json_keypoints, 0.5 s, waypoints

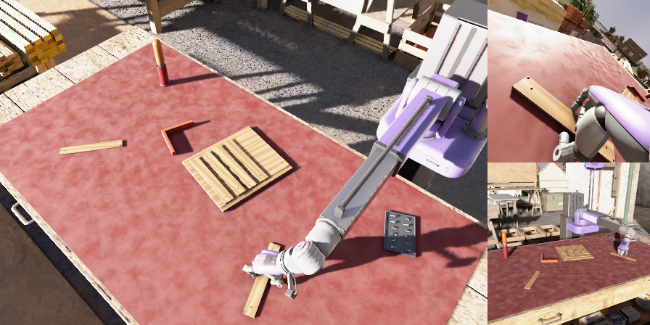R 863 -95 -2, 0 3 -100, 32 -95 -3, 24, tips 16 18 106, 16 78 105, 7 36 87, -9 31 78, -18 32 70. Base. Camera 1235 149 1092, -48 -41 -77, -65 76 0
{"arm": {"points": [863.5, -98.0, 117.9, 856.0, -73.9, -1.5, 870.0, -115.5, -2.7], "thumb": [16.4, 18.3, 106.2], "index": [16.3, 78.4, 105.0], "middle": [6.6, 36.0, 86.6], "ring": [-8.5, 31.5, 78.4], "little": [-18.3, 32.4, 70.2]}, "base": [0.0, 0.0, 0.000]}

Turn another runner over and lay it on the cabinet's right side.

{"arm": {"points": [864.3, -98.3, 114.2, 860.4, -84.9, -5.4, 866.8, -103.9, -6.0], "thumb": [18.4, 39.6, 98.8], "index": [19.8, 56.9, 96.7], "middle": [6.6, 34.0, 82.6], "ring": [-8.5, 30.3, 73.4], "little": [-16.1, 31.2, 65.6]}, "base": [0.0, 0.3, 0.000]}
